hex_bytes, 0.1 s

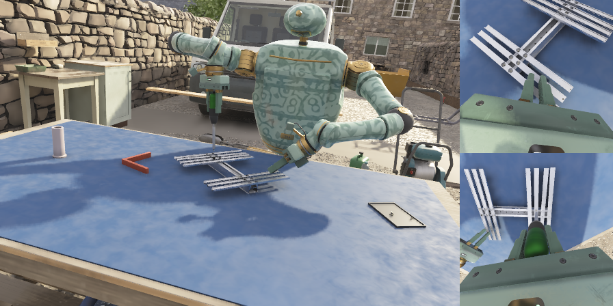R -37 235 1220, 7 100 -7, -70 10 71, 34. L 180 390 1064, -68 71 20, 47 21 86, 11. Base. Camera 457, 3 31 95, 100 -9 0

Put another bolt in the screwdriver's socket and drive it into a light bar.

7DF8318537EF81D801C6F70D84F7337AD76F8BDE5D800800800
